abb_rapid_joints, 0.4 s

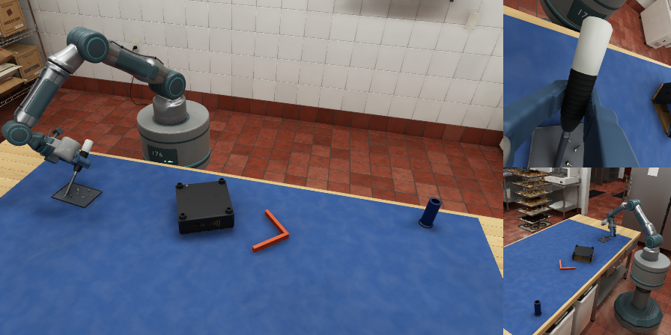R joints 24 48 83 17 91 -18, 498 -133 74, -47 51 -72, 32 86 40, 26. Torso joints 56. Base. Camera 1429 695 884, -79 -17 -59, -23 97 3
MoveAbsJ [24.1,47.6,82.6,16.8,91.5,-17.6], vmax, fine, tool0;
g_MoveTo 26.2;
Set_torso [56.0];
Set_base [0.0,0.0,0.0];

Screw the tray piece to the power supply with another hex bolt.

MoveAbsJ [22.2,46.8,83.0,12.7,90.2,-15.9], vmax, fine, tool0;
g_MoveTo 0.0;
Set_base [0.0,-0.1,0.0];
